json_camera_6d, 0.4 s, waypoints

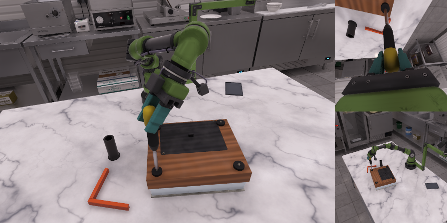R -48 26 480, -49 83 26, 46 50 -74, 39. Camera 592, -5 -81 -58
{"arm": {"position": [-0.048, 0.026, 0.480], "rotation": [0.744, 0.238, 0.625, 0.460, 0.496, -0.736], "gripper": 0.039}}

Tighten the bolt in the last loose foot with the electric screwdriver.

{"arm": {"position": [-0.049, 0.029, 0.481], "rotation": [0.744, 0.238, 0.625, 0.460, 0.497, -0.736], "gripper": 0.029}}
